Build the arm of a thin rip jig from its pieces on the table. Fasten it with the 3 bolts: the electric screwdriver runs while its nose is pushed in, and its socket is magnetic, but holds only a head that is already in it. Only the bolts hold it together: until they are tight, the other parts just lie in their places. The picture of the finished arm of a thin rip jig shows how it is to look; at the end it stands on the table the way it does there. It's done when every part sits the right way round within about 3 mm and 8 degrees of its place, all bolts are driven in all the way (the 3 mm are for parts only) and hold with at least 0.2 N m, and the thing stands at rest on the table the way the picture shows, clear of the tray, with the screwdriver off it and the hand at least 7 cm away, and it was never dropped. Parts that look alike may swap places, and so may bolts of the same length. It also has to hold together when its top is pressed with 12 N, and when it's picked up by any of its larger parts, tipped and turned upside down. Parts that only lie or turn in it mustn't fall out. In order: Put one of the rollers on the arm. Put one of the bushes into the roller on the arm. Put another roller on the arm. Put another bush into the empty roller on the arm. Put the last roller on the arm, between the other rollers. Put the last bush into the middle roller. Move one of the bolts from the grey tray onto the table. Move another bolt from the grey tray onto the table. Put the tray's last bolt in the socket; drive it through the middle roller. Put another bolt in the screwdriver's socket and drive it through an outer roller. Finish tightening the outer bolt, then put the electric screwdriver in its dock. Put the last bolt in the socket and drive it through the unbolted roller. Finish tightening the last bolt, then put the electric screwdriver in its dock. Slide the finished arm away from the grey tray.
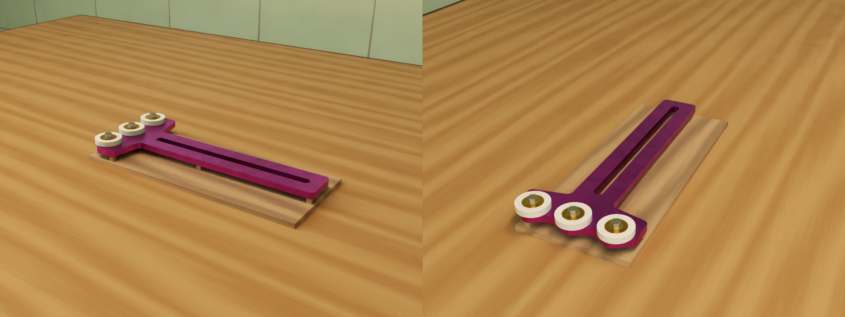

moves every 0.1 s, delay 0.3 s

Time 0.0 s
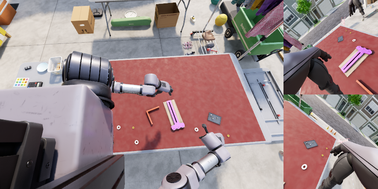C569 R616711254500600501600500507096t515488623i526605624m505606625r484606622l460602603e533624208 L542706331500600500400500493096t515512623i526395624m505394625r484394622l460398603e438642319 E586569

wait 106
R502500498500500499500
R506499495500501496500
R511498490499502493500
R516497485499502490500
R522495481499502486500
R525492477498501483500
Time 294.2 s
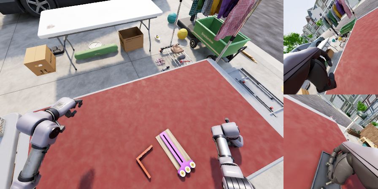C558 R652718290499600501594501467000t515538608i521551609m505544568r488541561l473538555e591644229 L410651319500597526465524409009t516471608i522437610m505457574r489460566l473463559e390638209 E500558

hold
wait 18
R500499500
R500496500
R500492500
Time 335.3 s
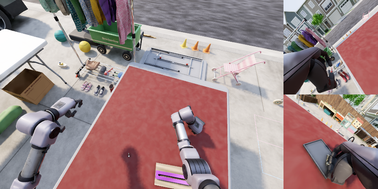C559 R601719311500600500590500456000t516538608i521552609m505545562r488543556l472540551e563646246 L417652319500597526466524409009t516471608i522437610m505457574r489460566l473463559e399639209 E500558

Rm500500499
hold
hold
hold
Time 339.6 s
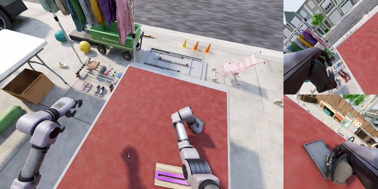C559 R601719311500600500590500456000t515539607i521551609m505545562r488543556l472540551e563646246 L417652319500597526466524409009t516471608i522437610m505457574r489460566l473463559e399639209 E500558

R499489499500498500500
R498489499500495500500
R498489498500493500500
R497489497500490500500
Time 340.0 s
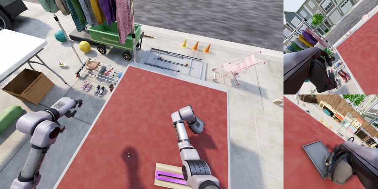C559 R600716311500600500590500456000t515539608i521551609m505545562r488543556l472540551e563647245 L417652319500597526466524409009t516471608i522437610m505457574r489460566l473463559e399639209 E500558

R496492496500488500500
R495495495500486500500
R494497495500484500500i499490493
R494498495500483500500
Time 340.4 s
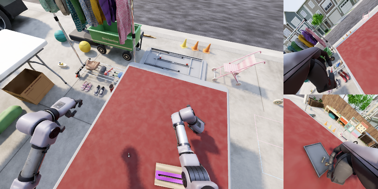C559 R599711310500600500595500468000t515539608i521551609m505545562r488543556l472540551e562650239 L417652319500597526466524409009t516471608i522437610m505457574r489460566l473463559e399639209 E500558

R493499495500481500500
R493499494500481500500
R493499494500482500500
R493500495500482500500
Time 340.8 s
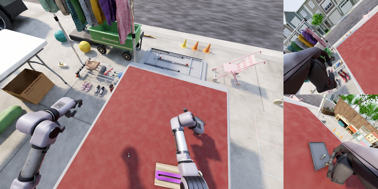C559 R597709308500600500600500493000t515539608i521551609m505545562r488543556l472540551e560653230 L417652319500597526466524409009t516471608i522437610m505457574r489460566l473463559e399639209 E500558

R494500495501482500500
R494499494501482500500
R494499494500482500500
R493499494500482500500
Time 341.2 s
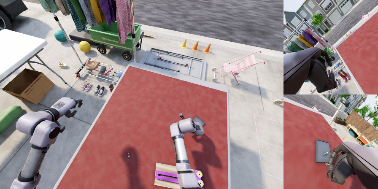C559 R593709306500600500598500521000t515539608i521551609m505545562r488543556l472540551e558656220 L417652319500597526466524409009t516471608i522437610m505457574r489460566l473463559e398639209 E500558

R493499495500482501500
R493499494500481501500
R494499494500481500500
R494499494500482500500
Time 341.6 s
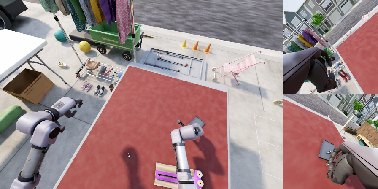C559 R591709303500600500588500548000t515539608i521551609m505545562r488543556l472540551e558657211 L417652319500597526466524409009t516471608i522437610m505457574r489460566l473463559e399639209 E500558

R494499495501482500500
R493499495501481500500
R494499494500482501500
R494499494500482501500
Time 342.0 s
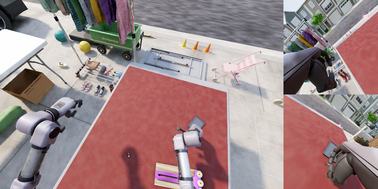C559 R588708300500600500571500570000t515539608i521551609m505545562r488543556l472540551e559658203 L417652319500597526466524409009t516471608i522437610m505457574r489460566l473463559e399639209 E500558

R494499495500482500500t503507498
R493499495500481500500
R493499494500481501500
R493498495500482501500t503507497i499490492
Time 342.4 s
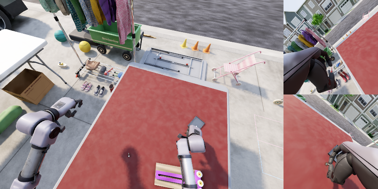C559 R585708298500600500548500588000t515539608i521551609m505545562r488543556l472540551e561658197 L417652319500597526466524409009t516471608i522437610m505457574r489460566l473463559e399639209 E500558

R493499495500482500500
R493499495500482500500
R494499494500482501500
R494499493500481501500
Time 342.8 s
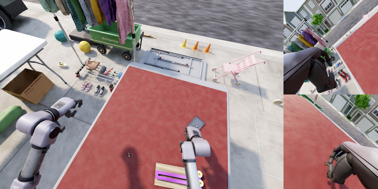C559 R582707296500600500522500598000t516539608i521551610m505545562r488543556l472540551e565657192 L417652319500597526466524409009t516471608i522437610m505457574r489460566l473463559e398639209 E500558

R494499494500481500500
R494499495500482500500
R493499495500482501500
R494499494500482501500
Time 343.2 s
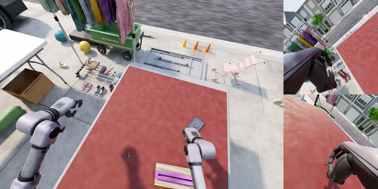C559 R579707293500600500493500600000t516539608i521551610m505545562r488543556l472540551e570657189 L417652319500597526466524409009t516471608i522437610m505457574r489460566l473463559e399639209 E500558

R493499494500481501500
R493499494499481500500
R494499495499482500500
R494499495500482501500
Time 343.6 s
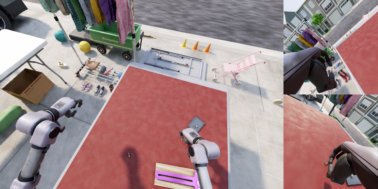C559 R576706291500600501465499594000t516539608i521551610m505545562r488543556l472540551e576656188 L417652319500597526466524409009t516471608i522437610m505457574r489460566l473463559e399639209 E500558

R494498495500482501500
R494498495500482500500
R493498495500482500500
R494499495500482501500
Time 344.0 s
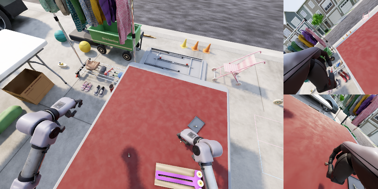C559 R573706288500600500441500580000t516539608i521551610m505545562r488543556l472540551e582655189 L417652319500597526466524409009t516471608i522437610m505457574r489460566l473463559e399639209 E500558

R495499496499484501500
R495499496499487500500
R496499497500490500500
R497500497500492500500
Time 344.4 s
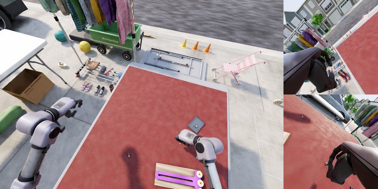C559 R570705286500600501421499561000t516539608i521551610m505545562r488543556l472540551e585655192 L417652319500597526466524409009t516471608i522437610m505457574r489460566l473463559e399640209 E500558

R499500498499494500500
R498500499499496501500
R499500500
hold
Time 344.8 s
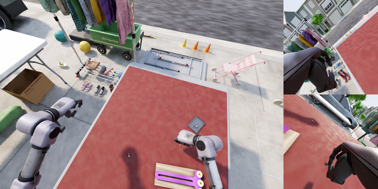C559 R569705284500600500413500549000t516539608i521551610m505545562r488543556l472540551e586655195 L417652319500597526466524409009t516471608i522437610m505457574r489460566l473463559e399640209 E500558

hold
hold
hold
hold
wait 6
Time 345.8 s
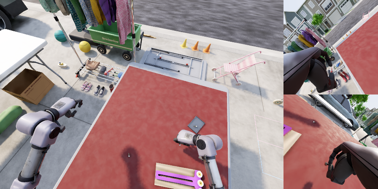C559 R568705284499600500412500547000t516539608i521551610m505545562r488543556l472540551e586655196 L417652319500597526466524409009t516471608i522437610m505457574r489460566l473463559e399639209 E500558

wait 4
B495505506
B486513516
R497501497500500500500 B477522527
B468529536
B462534543
B456539550
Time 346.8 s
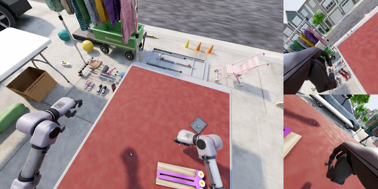C558 R558701285499600500411500546000t516539608i521551610m505545562r488543556l472540551e578651196 L406649317500597526467525409009t516471608i522437610m505457574r489460566l473463559e390636209 E500558

B454541551
B454540551
B457538549
B461535545
